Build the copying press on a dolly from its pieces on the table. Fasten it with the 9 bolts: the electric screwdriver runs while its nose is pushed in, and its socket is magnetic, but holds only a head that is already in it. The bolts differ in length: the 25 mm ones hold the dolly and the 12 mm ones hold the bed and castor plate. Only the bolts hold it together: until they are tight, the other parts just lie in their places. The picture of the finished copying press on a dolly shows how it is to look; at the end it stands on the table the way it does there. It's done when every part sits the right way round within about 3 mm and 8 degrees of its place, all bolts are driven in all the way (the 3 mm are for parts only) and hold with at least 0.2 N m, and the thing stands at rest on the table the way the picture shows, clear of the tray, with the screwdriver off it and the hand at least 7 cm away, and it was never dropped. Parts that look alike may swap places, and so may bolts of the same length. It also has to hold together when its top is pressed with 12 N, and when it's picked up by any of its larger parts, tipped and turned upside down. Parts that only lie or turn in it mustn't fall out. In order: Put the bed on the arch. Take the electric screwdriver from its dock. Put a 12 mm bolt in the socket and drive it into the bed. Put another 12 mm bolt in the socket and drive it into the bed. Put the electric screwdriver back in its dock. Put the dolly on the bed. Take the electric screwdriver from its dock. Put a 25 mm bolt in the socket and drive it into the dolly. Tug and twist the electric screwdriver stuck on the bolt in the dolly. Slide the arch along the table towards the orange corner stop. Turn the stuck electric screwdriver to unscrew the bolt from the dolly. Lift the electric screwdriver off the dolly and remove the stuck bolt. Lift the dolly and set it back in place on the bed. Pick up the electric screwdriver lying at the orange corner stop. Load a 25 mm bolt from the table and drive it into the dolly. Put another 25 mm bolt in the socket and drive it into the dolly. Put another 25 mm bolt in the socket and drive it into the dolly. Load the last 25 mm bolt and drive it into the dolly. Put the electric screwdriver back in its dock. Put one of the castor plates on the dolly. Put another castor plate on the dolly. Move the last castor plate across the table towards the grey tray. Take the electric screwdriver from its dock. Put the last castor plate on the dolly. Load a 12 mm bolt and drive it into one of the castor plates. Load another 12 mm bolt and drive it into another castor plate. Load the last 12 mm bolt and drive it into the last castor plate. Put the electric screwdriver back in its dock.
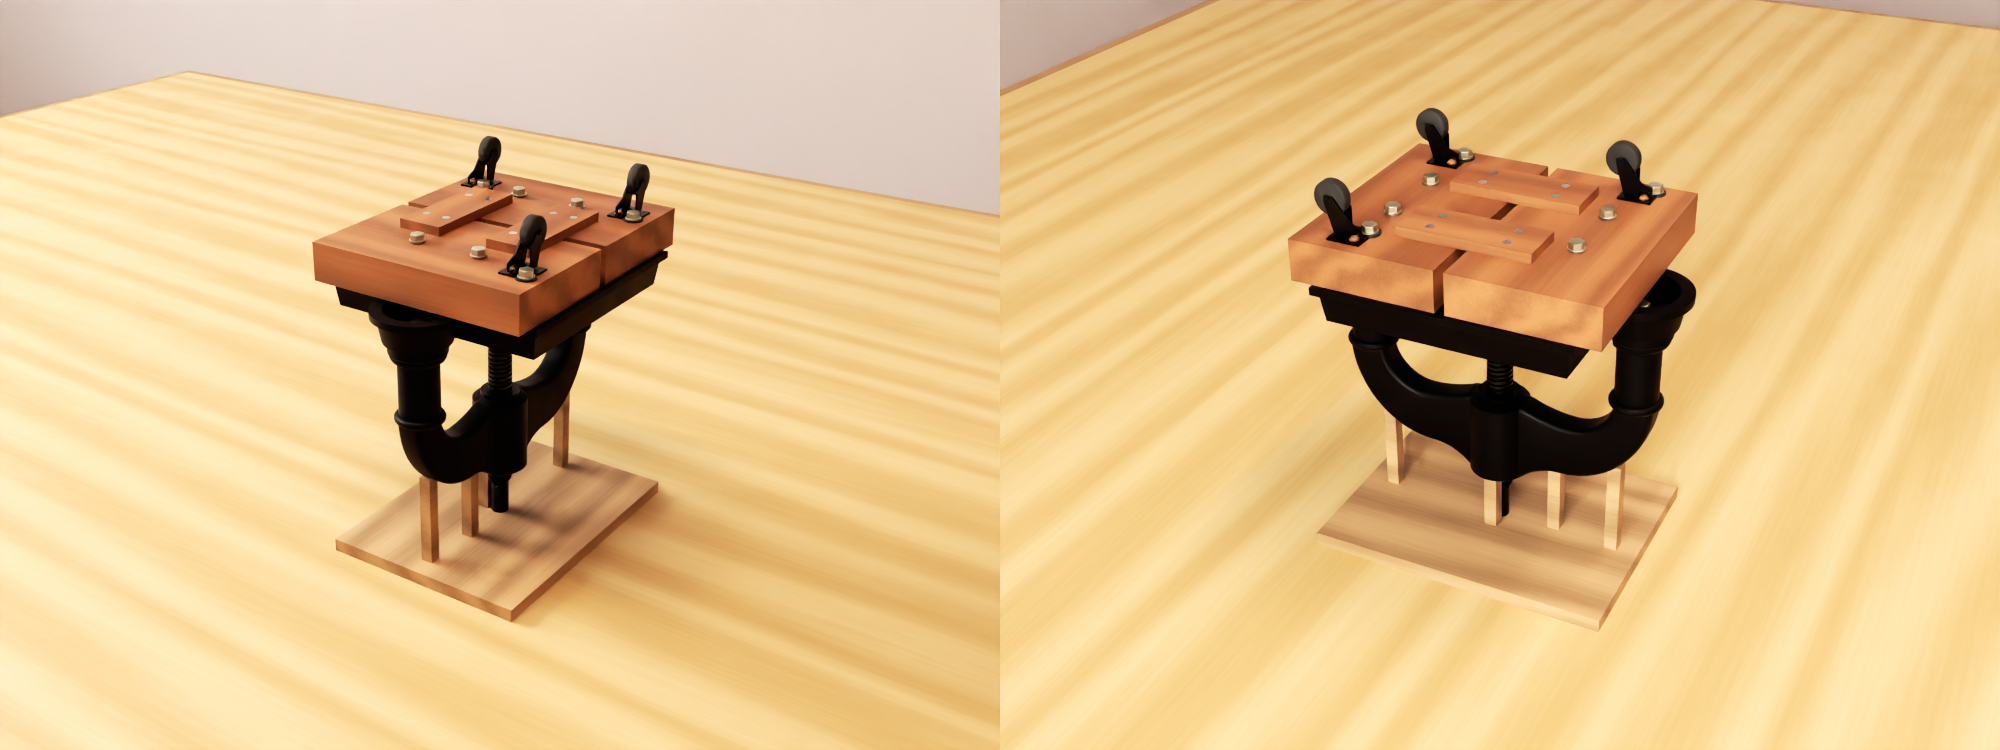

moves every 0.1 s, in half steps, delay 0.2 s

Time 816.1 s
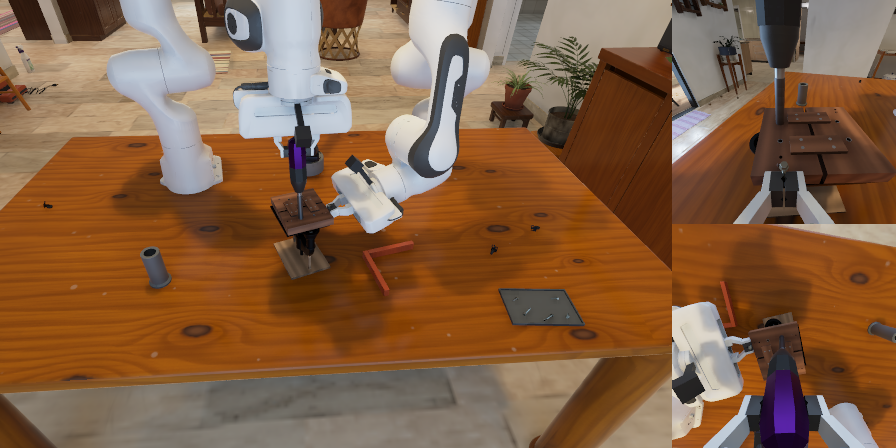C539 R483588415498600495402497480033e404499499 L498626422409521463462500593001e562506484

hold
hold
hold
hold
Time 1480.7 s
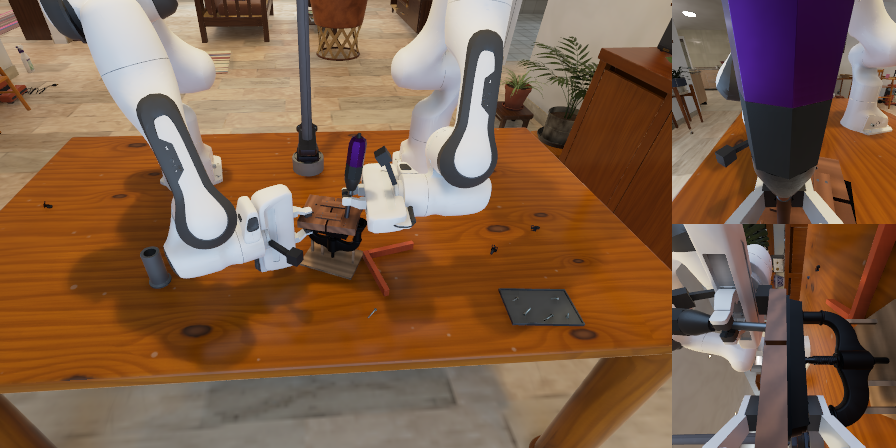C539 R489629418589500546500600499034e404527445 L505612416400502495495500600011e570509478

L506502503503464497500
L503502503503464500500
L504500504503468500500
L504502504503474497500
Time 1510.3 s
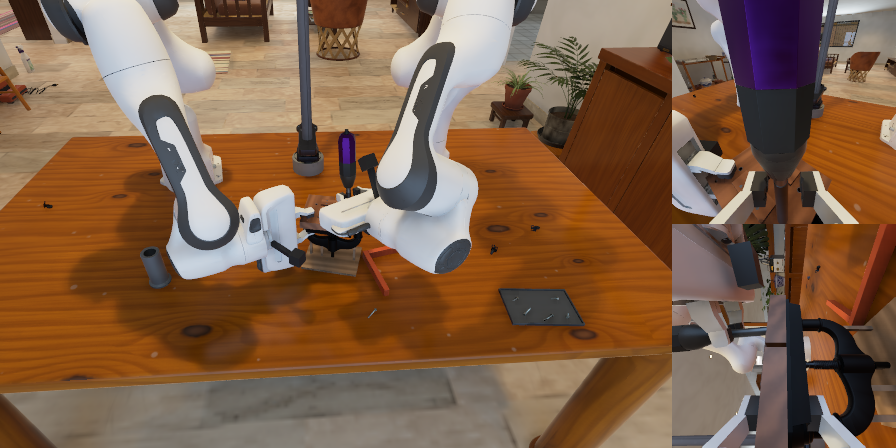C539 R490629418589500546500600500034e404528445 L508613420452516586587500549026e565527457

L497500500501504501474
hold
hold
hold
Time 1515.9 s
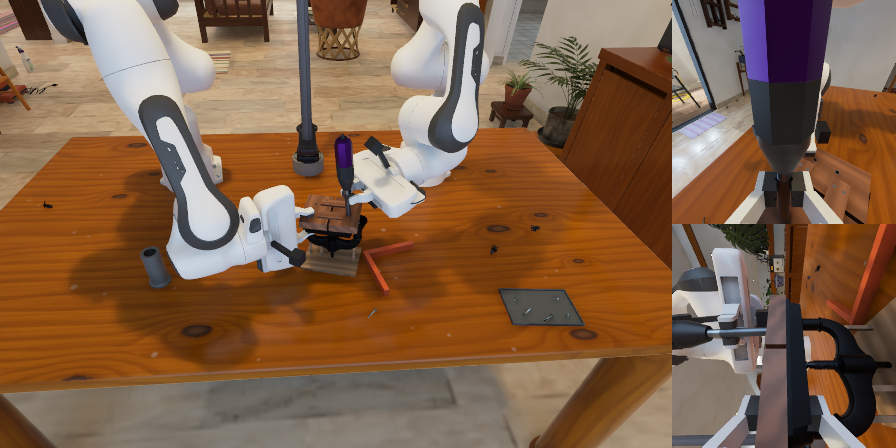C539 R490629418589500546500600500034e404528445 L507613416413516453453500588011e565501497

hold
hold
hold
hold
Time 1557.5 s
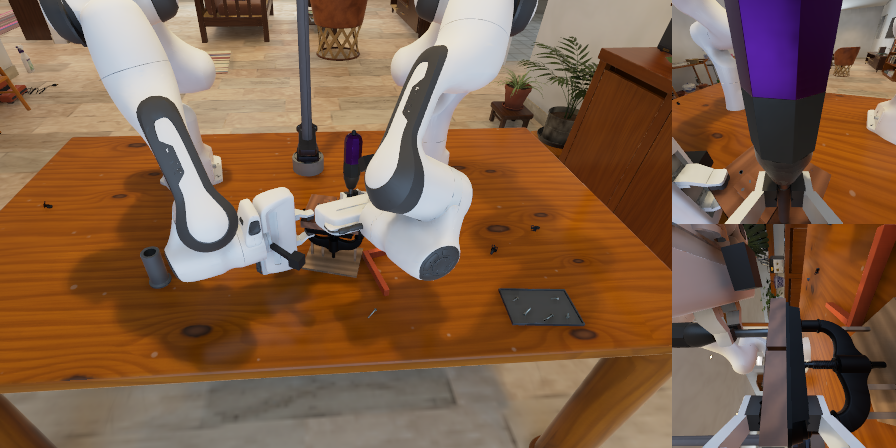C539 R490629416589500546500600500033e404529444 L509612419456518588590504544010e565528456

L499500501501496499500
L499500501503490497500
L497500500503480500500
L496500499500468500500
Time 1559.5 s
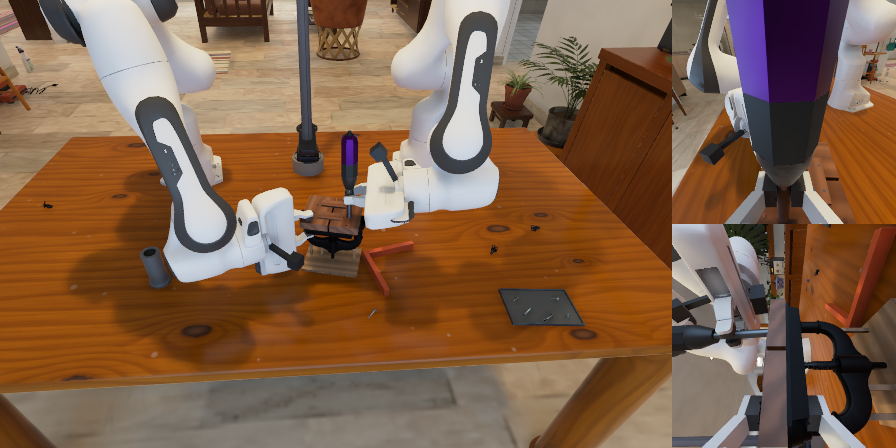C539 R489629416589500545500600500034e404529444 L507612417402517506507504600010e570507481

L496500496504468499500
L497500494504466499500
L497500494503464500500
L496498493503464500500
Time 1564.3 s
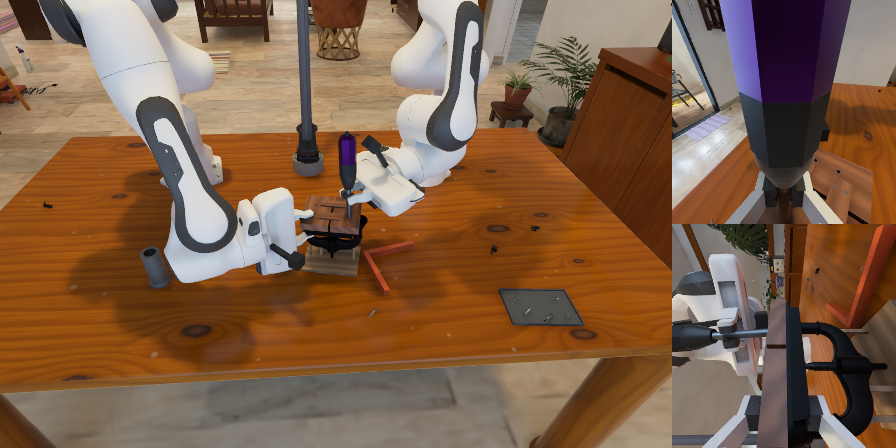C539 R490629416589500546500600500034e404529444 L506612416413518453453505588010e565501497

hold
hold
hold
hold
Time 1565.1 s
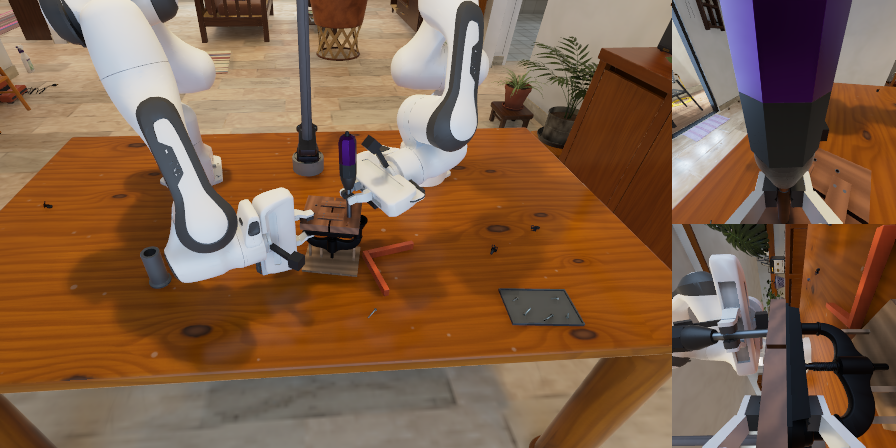C539 R490629416589500546500600501033e404529444 L506612415413518454454505588010e565501497

hold
hold
hold
hold
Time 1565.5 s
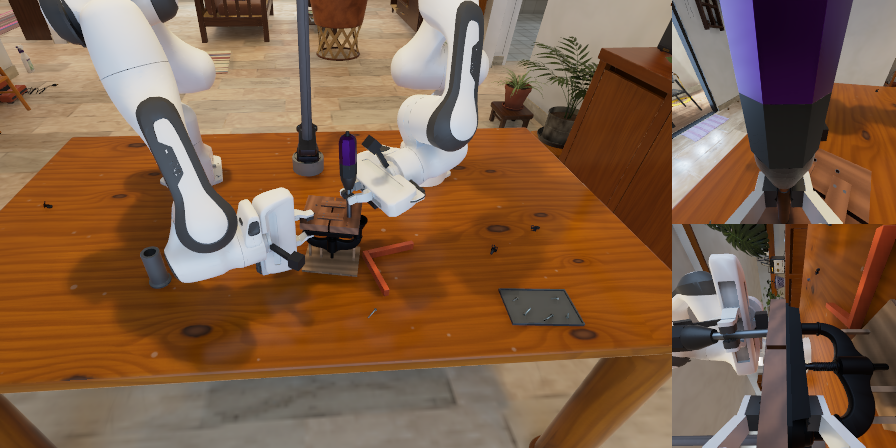C539 R490629416589500546500600501034e404529444 L506612415414518453453505588010e565501497

hold
hold
hold
hold
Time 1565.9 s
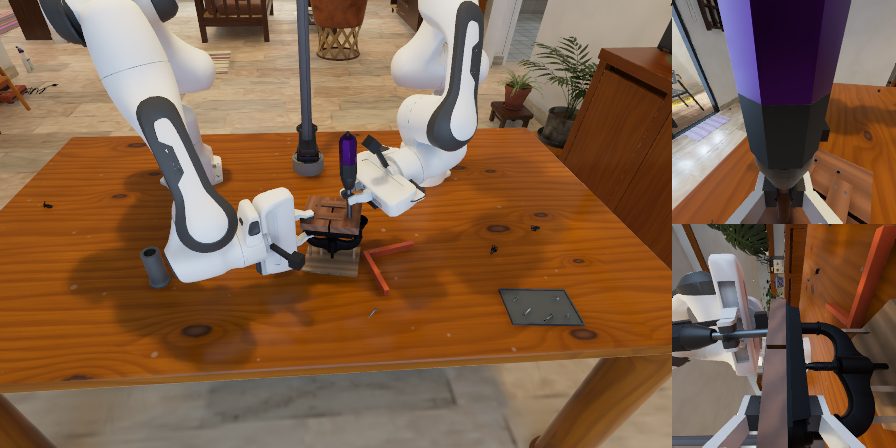C539 R490629416589500546500600500034e404529444 L506612415414518453453505588010e565501497

hold
hold
hold
hold
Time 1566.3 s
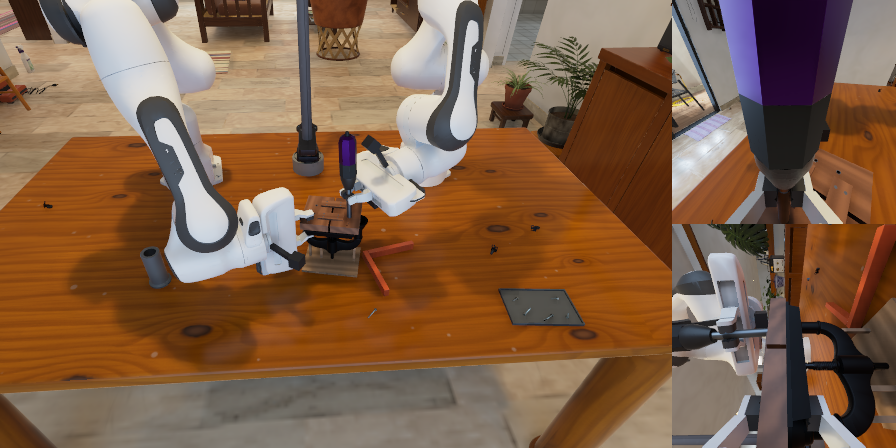C539 R490629416589500546500600500034e404529444 L506612415413518453454505588010e565501497

hold
hold
hold
hold
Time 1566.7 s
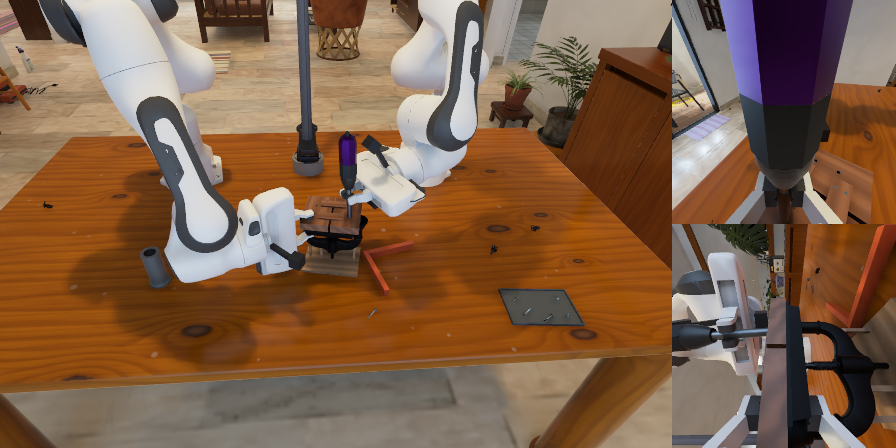C539 R490629416589500546500600500034e404529444 L506612415413518453453505588010e565501497

hold
R500500500500500500514 L500500503500502500500
hold
R500500500500500500497
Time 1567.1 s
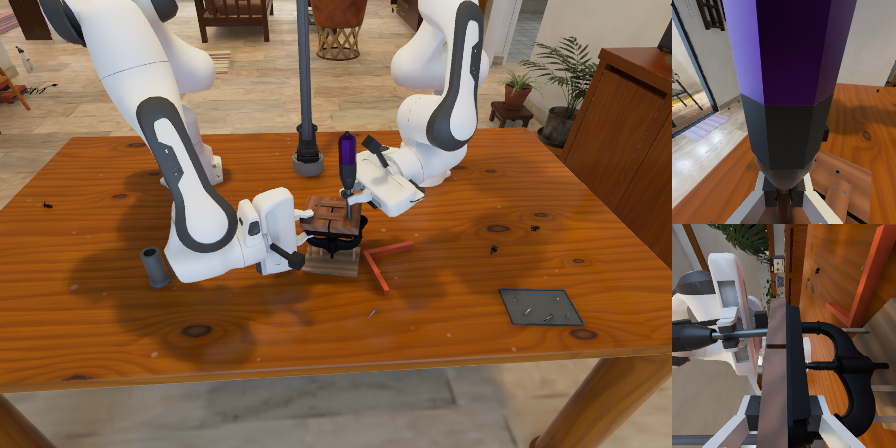C539 R490629416589500546500600500034e404529444 L506612415413518454454505589010e565501497

hold
hold
hold
hold
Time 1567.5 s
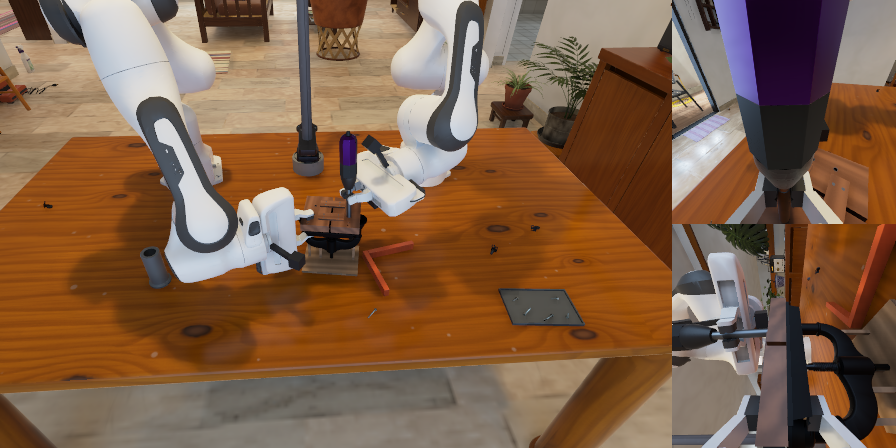C539 R490629416589500546500600501034e404529444 L506612415413518453453505588010e565501497

hold
hold
hold
hold
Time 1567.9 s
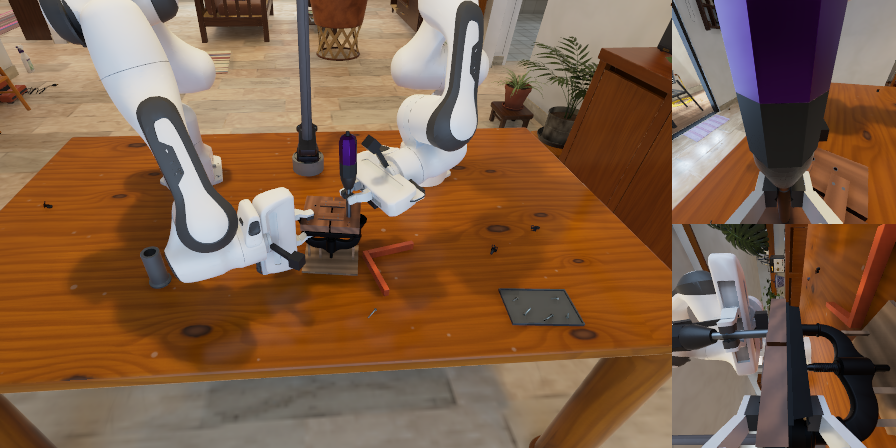C539 R490629416589500546500600501034e404529444 L506612416414518453453505588010e565501497

hold
hold
hold
hold
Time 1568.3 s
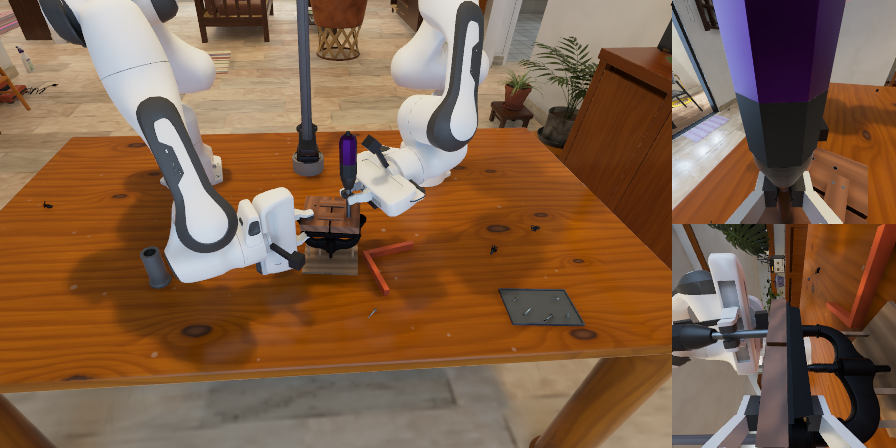C539 R490629416589500546500600501034e404529444 L506612416413518454454505588010e565501497

hold
hold
hold
hold
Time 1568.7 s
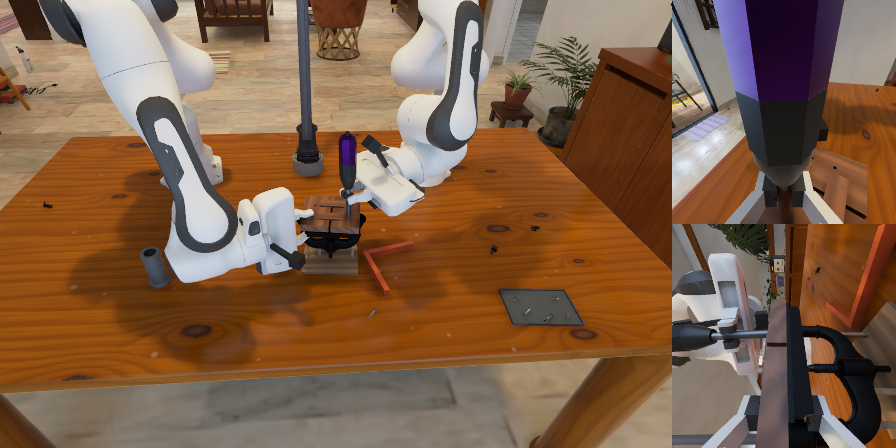C539 R490629416589500546500600501034e404529444 L506612416413518454454505589010e565501497

hold
hold
hold
hold
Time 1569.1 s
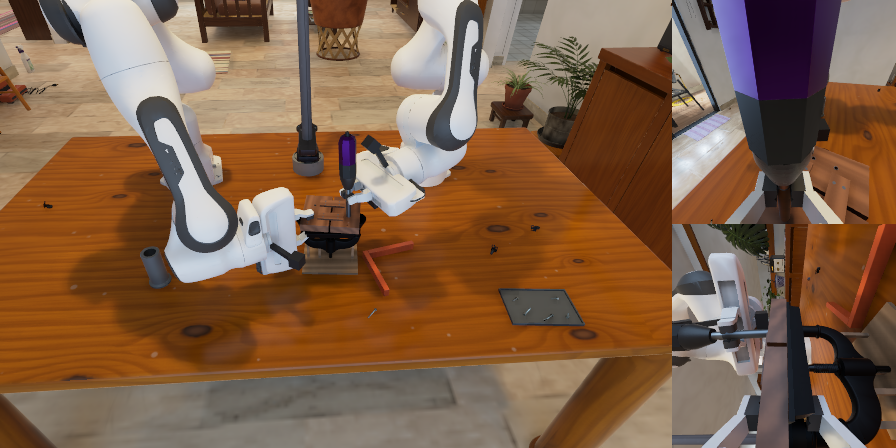C539 R490629416589500546500600501034e404529444 L506612416413518454454504589010e565501497

hold
hold
hold
L500500497499498499516
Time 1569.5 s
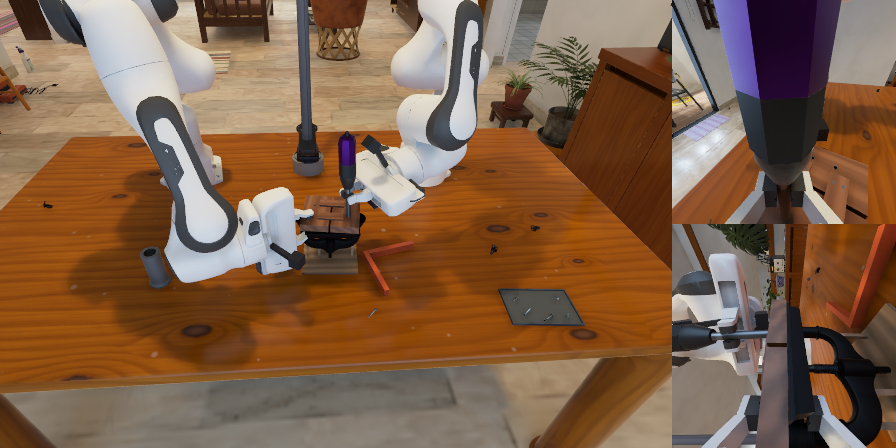C539 R490629416589500546500600501034e404529444 L506612416413518454454504589010e565501497

hold
L500500497499500501500
hold
R500500497
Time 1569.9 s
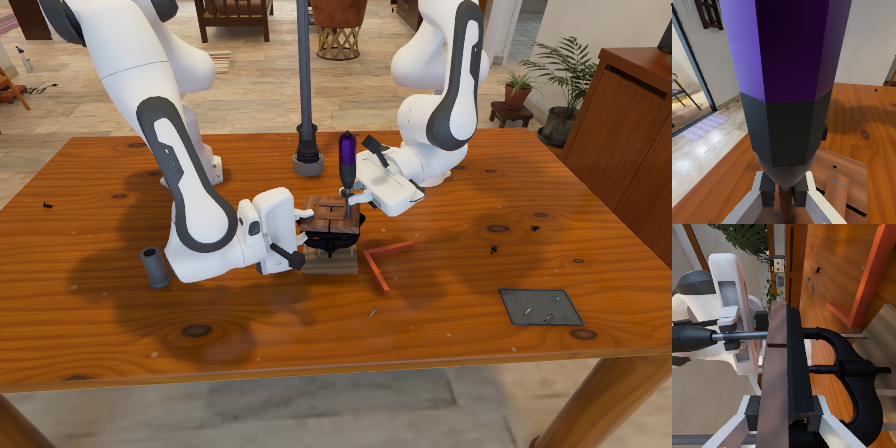C539 R490629416589500546500600501034e404529444 L506612416413518454454505589027e565501497

L500500500500506500500
L501500501500518500500
L501498501501532501500
L501500501503544500500
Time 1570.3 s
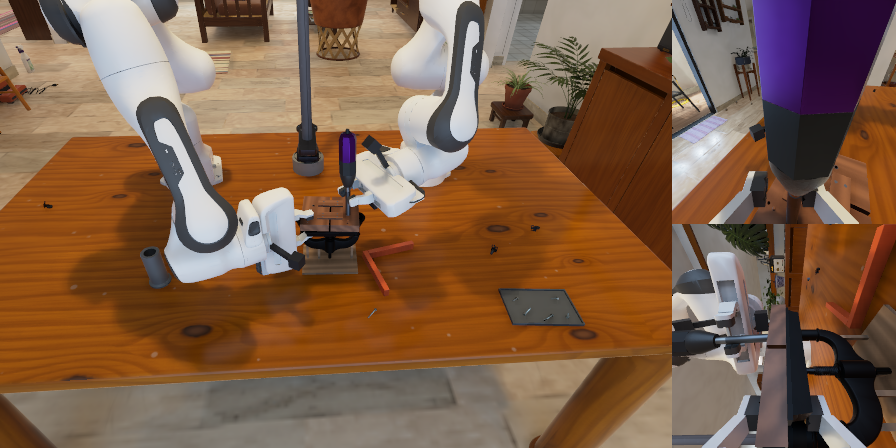C539 R490629416589500546500600500034e404529444 L506612416411517457457505590027e565501497

L501502501504550501500
L503502503504554501500
L503502503501554501500
L503502503501554501500
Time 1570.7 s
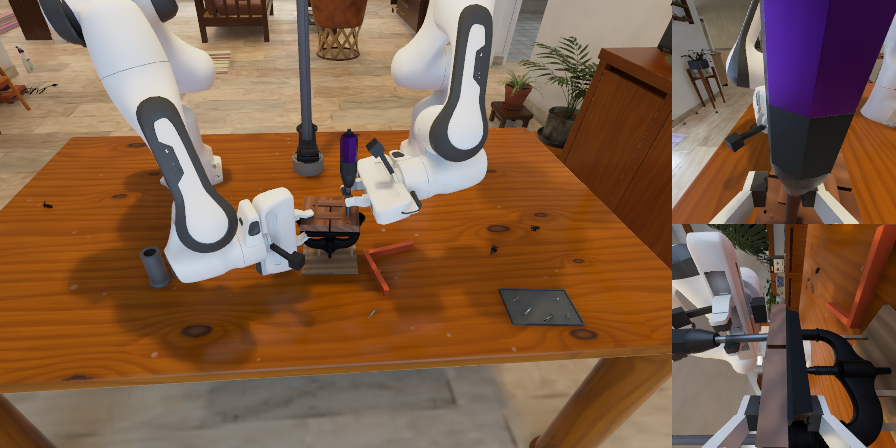C539 R490629416589500546500600500034e404529444 L506612416402517493494502600027e569505486

L504502504503554500500
L504502504503554500500
L501502504501554501500
L501504504503554500500
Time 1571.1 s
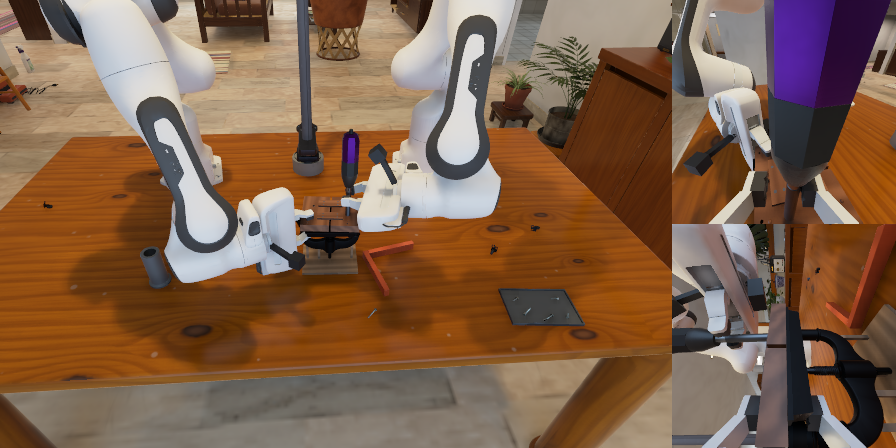C539 R490629416589500546500600500034e404529444 L506612417405516527528501596027e570509478

L503502503503556500500
L504502504500556500500
L504502504500556500500
L503502506503554500500
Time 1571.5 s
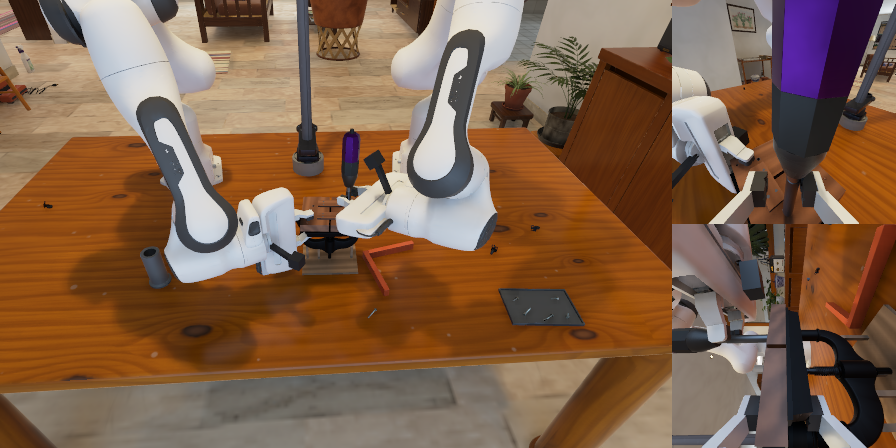C539 R490629416589500546500600500034e404529444 L507612418427516566567500574026e570520464

L504502504503548500500
L503502503501538499500
L500500503501524499500
L500500503501510501474
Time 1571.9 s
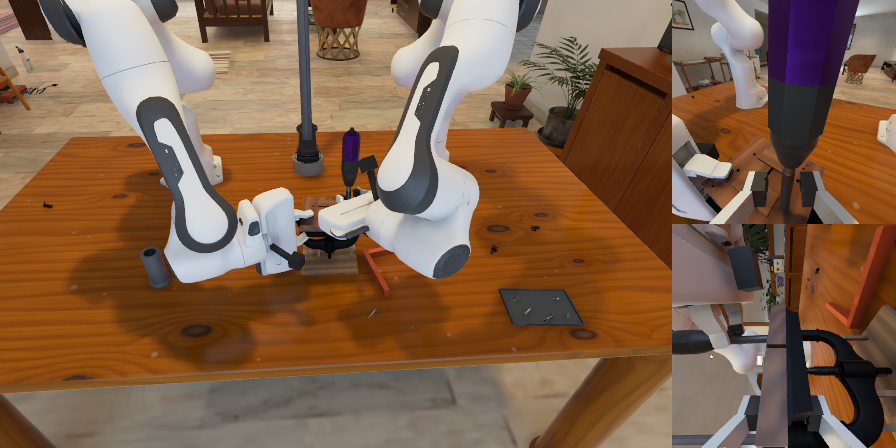C539 R490629416589500546500600500034e404529444 L508612418451516586587500550026e567527457

hold
hold
hold
L496502501501500499500
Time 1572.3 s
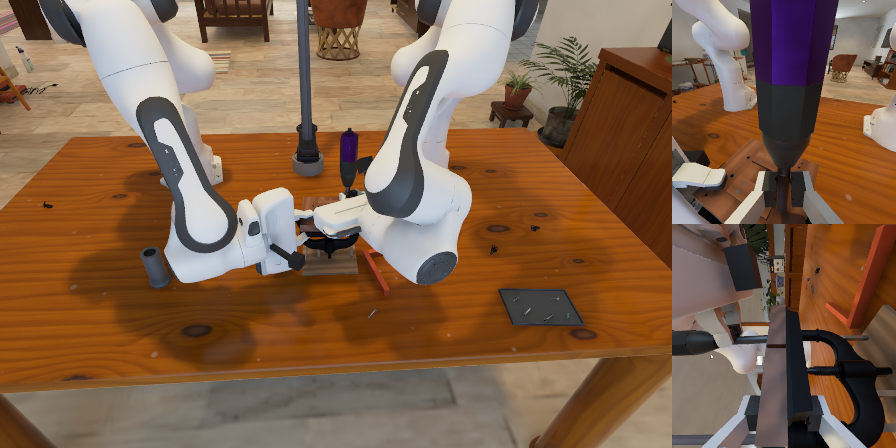C539 R490629416589500546500600500034e404529444 L508612419457515589590500544010e566530454

L494502503501496499500
L499500501500488500500
L500500500500502500500
hold
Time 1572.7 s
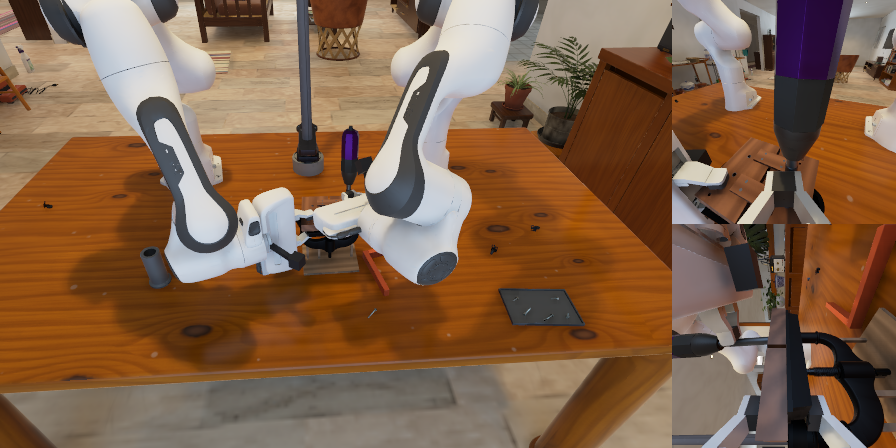C539 R490629416589500546500600500034e404529444 L508612419454515587588499547000e566529455

R500500500
hold
R501500501 L499500501
hold
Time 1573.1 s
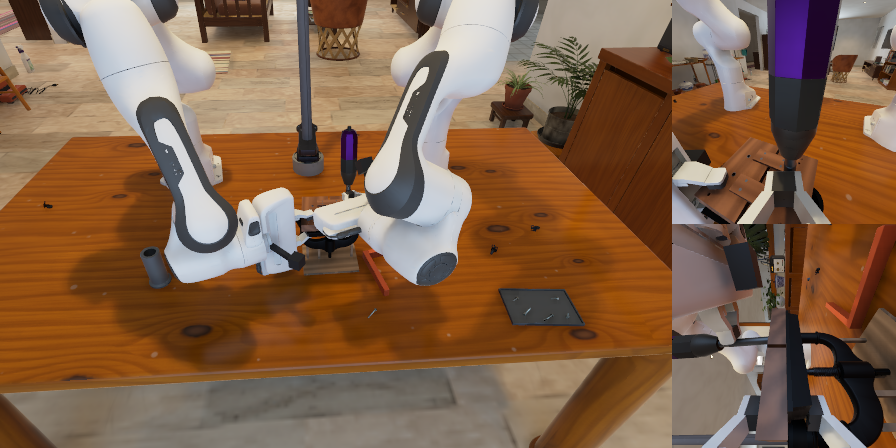C539 R490629416589500546500600500034e404529444 L508612419457515589590499544000e566530454

hold
hold
R500500500
hold
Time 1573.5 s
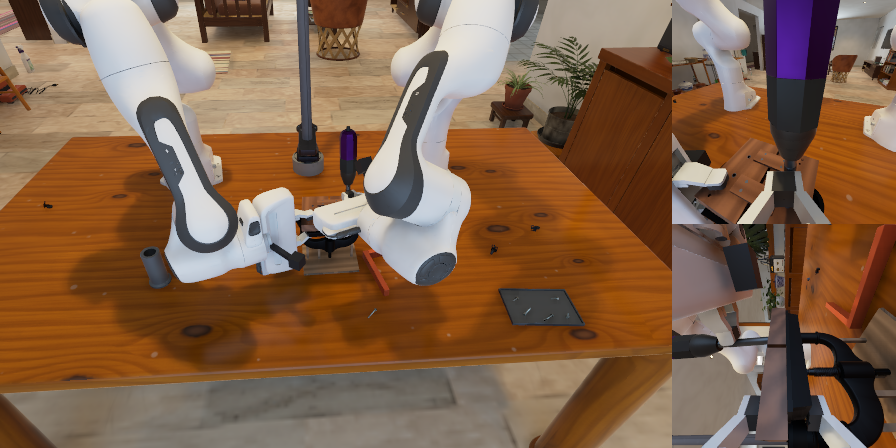C539 R490629416589500546500600500034e404529444 L508612419457515589590499544000e566530454

hold
hold
hold
hold
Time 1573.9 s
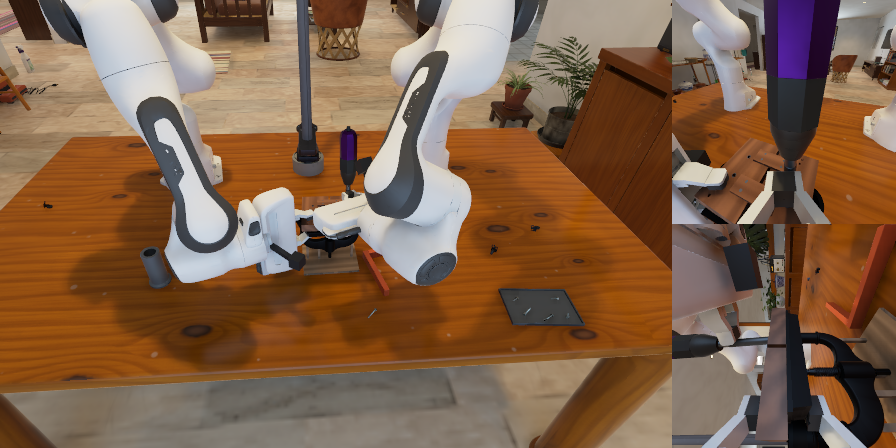C539 R490629416589500546500600500034e404529444 L508612419457515589590499544000e566530454

hold
hold
hold
hold
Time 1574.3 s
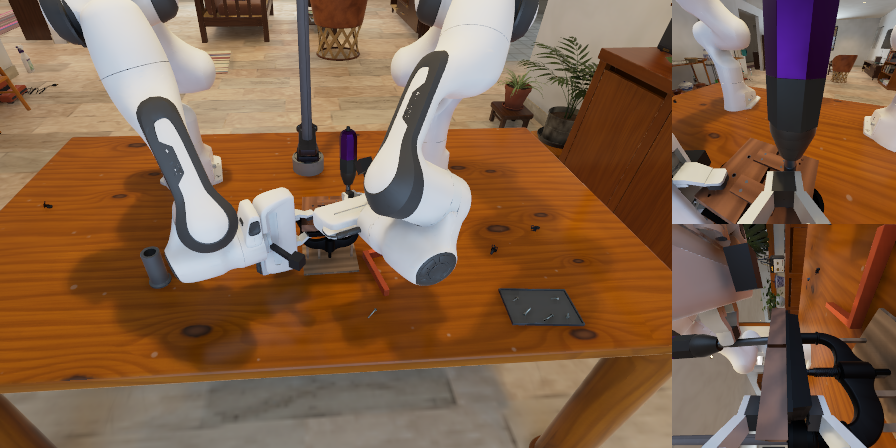C539 R490629416589500546500600500034e404529444 L508612419457515589590499544000e566530454

hold
hold
hold
hold
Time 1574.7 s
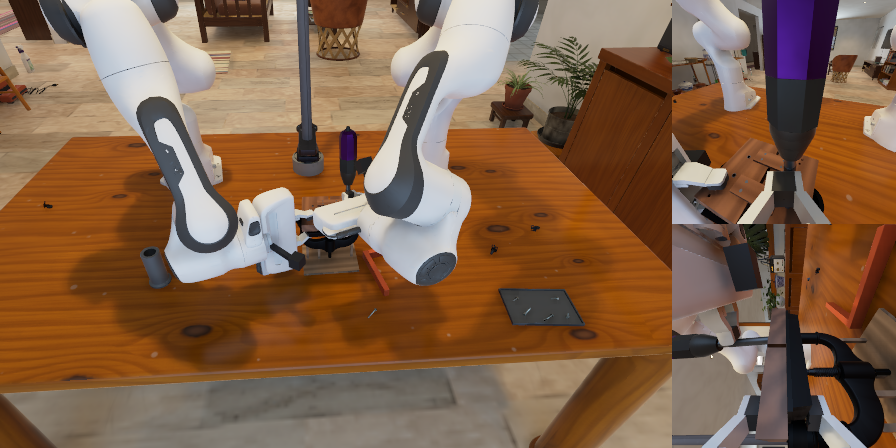C539 R490629416589500546500600500034e404529444 L508612419457515589590499544000e566530454

hold
hold
hold
hold
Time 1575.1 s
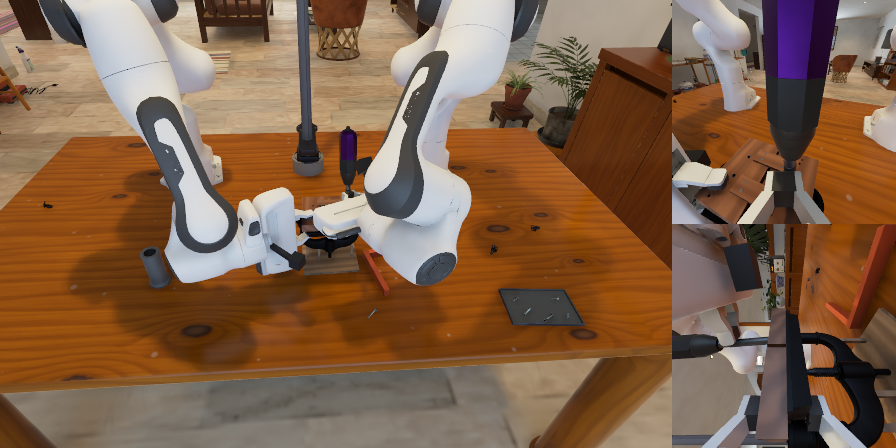C539 R490629416589500546500600500034e404529444 L508612419457515589590499544000e566530454

hold
hold
hold
hold
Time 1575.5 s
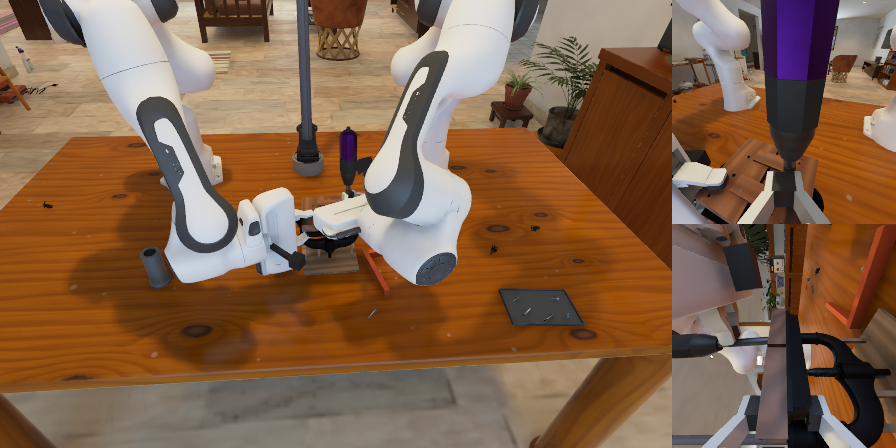C539 R490629416589500546500600500034e404529444 L508612419457515589590499544000e566530454

hold
hold
hold
hold
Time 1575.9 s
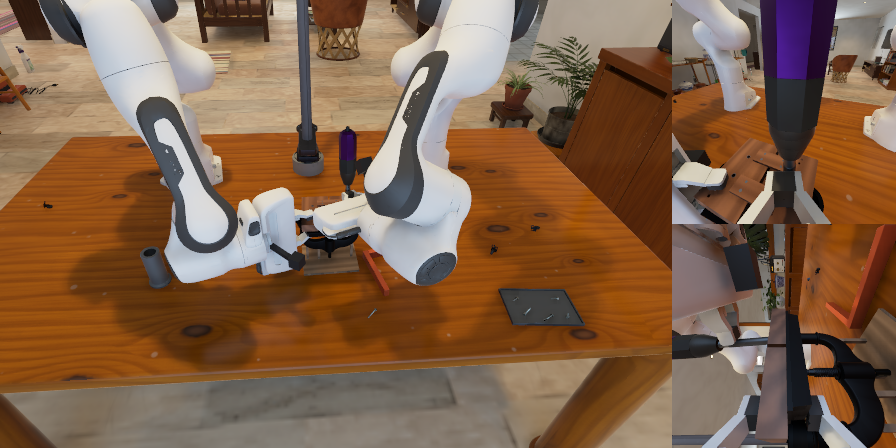C539 R490629416589500546500600500034e404529444 L508612419457515589590499544000e566530454

hold
hold
hold
hold
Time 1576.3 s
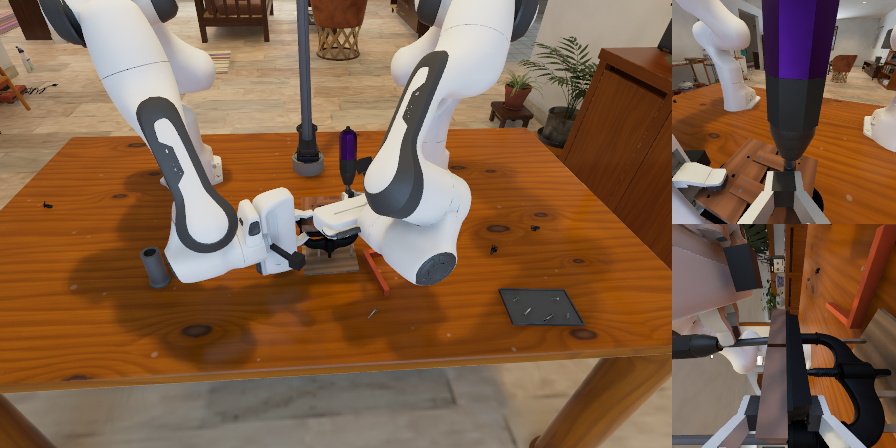C539 R490629416589500546500600500034e404529444 L508612419457515589590499544000e566530454

hold
hold
hold
hold
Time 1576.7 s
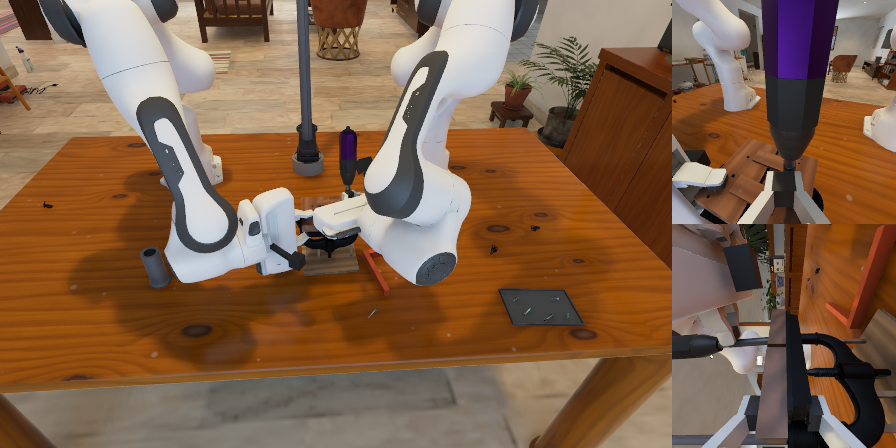C539 R490629416589500546500600500034e404529444 L508612419457515589590499544000e566530454

hold
L500500500500500500528
L501500499
L503500494
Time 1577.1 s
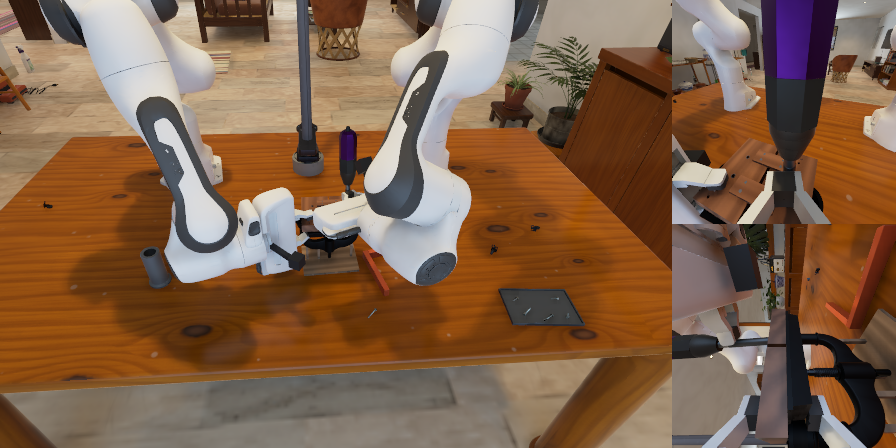C539 R490629416589500546500600500034e404529444 L508612419457515589590499544000e566530454

L506498489
L508498486
L508498486
L504498490
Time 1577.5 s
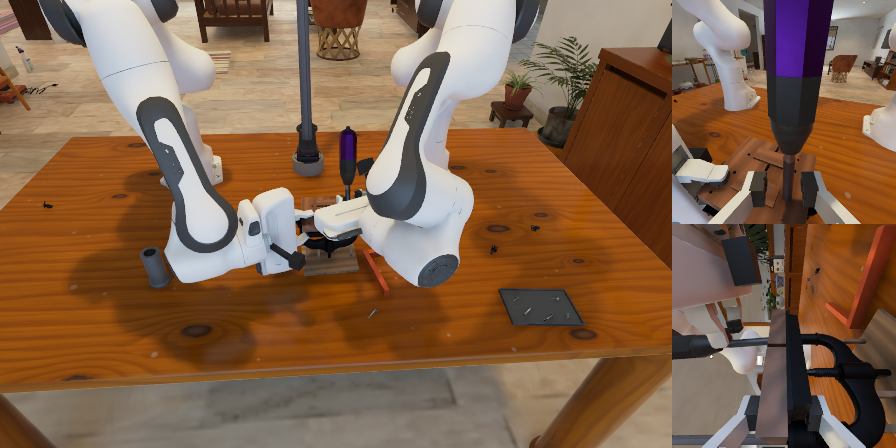C539 R490629416589500546500600500034e404529444 L509612417457515589590499544028e566531454

L503498494
hold
hold
hold
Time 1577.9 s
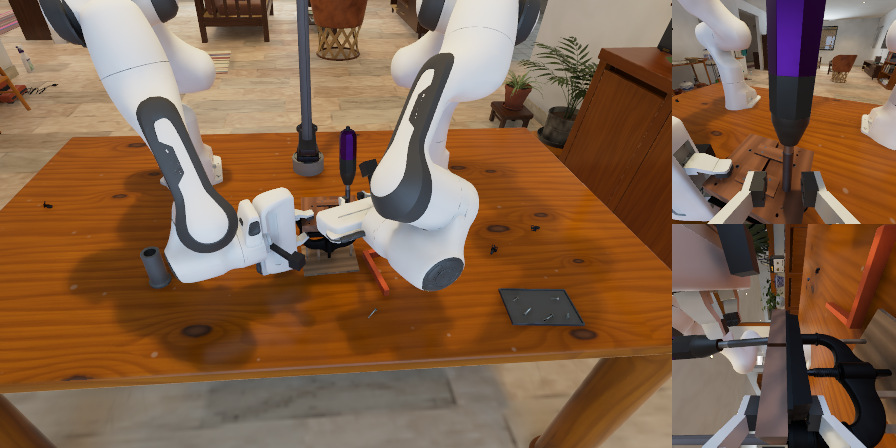C539 R490629416589500546500600500034e404529444 L510612415457515589590499544028e566532453

hold
hold
hold
hold
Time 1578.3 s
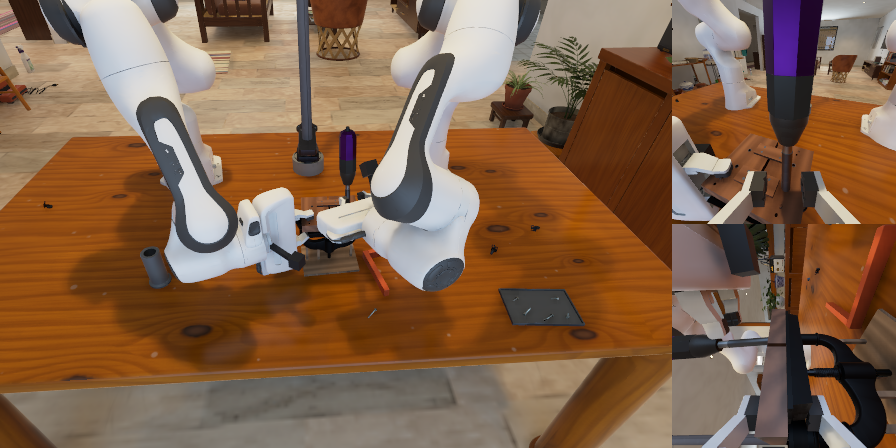C539 R490629416589500546500600500034e404529444 L510612415457515589590499544028e566532453

hold
hold
hold
hold
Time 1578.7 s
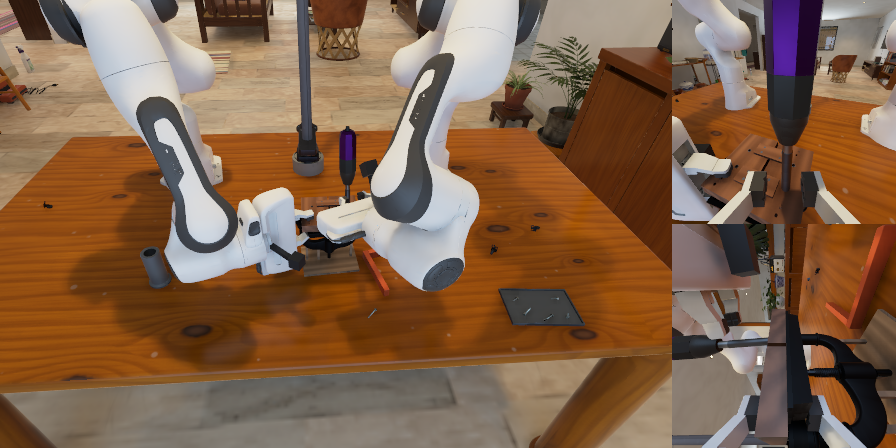C539 R490629416589500546500600500034e404529444 L510612415457515589590499544028e566532453

hold
hold
hold
hold
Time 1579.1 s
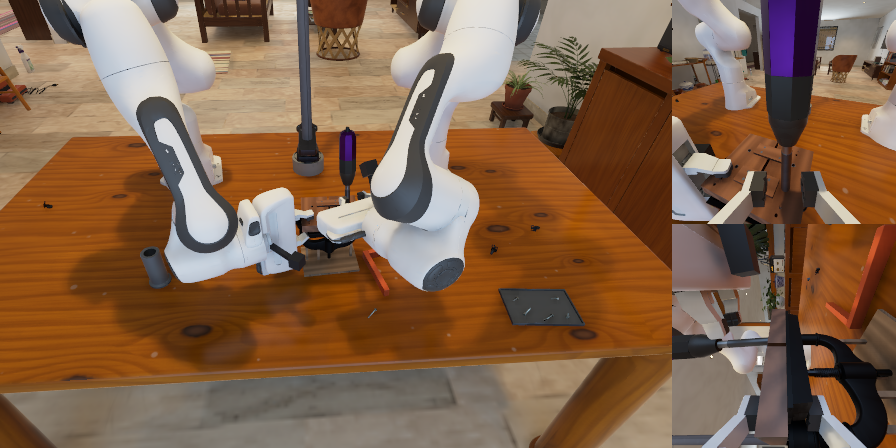C539 R490629416589500546500600500034e404529444 L510612415457515589590499544028e566532453

hold
hold
hold
hold
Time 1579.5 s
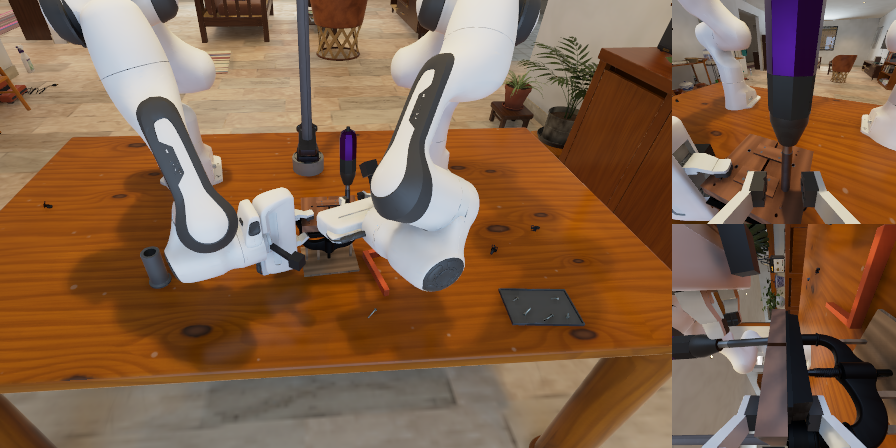C539 R490629416589500546500600500034e404529444 L510612415457515589590499544028e566532453

hold
hold
hold
hold
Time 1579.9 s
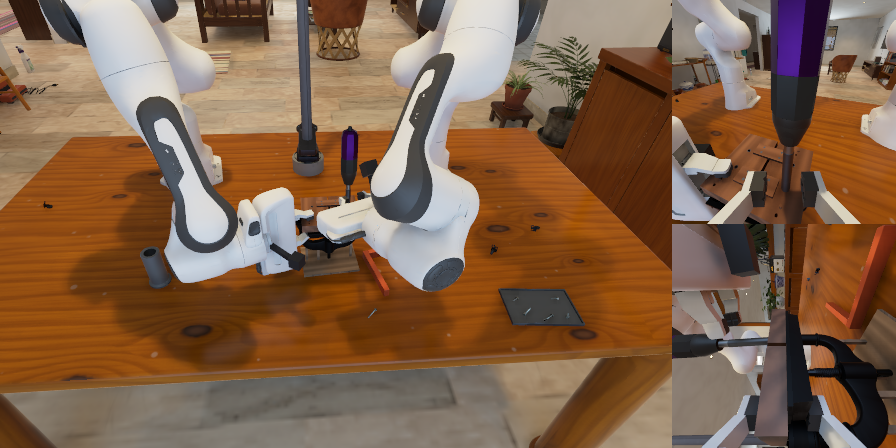C539 R490629416589500546500600500034e404529444 L510612415457515589590499544028e566532453

hold
hold
hold
hold
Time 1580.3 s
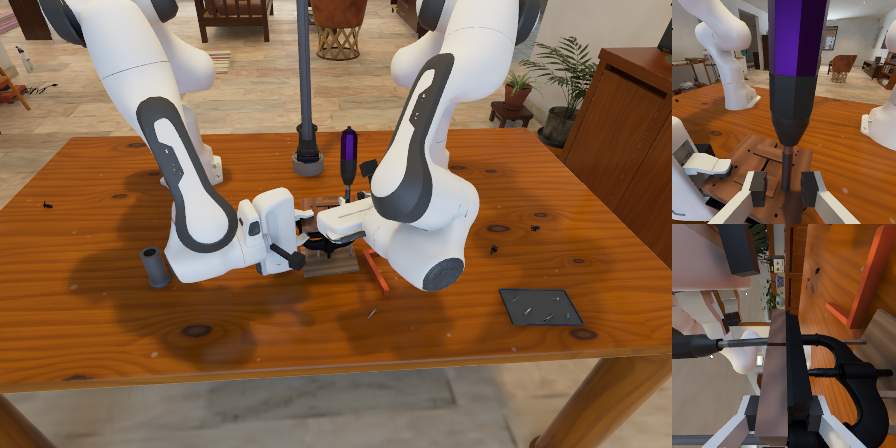C539 R490629416589500546500600500034e404529444 L510612415457515589590499544028e566532453

hold
hold
hold
hold
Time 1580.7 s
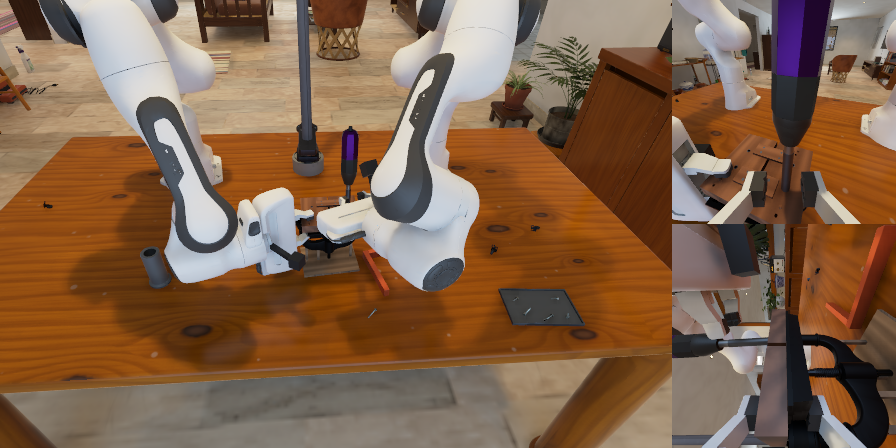C539 R490629416589500546500600500034e404529444 L510612415457515589590499544028e566532453

hold
hold
hold
hold
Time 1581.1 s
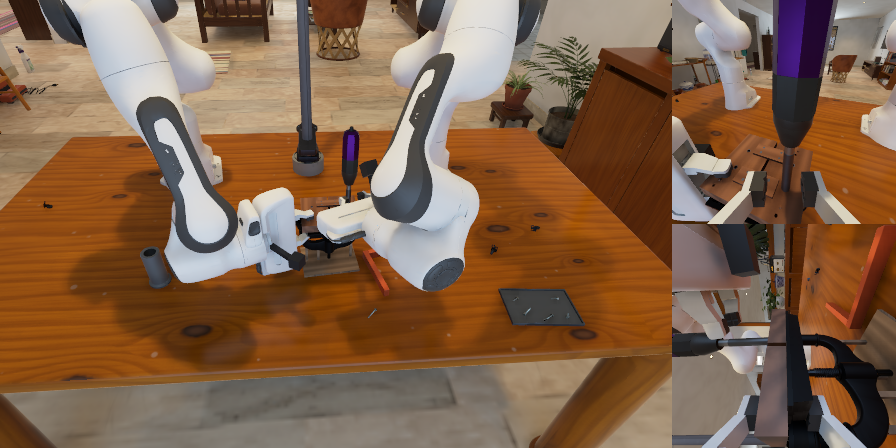C539 R490629416589500546500600500034e404529444 L510612415457515589590499544028e566532453

hold
hold
hold
hold
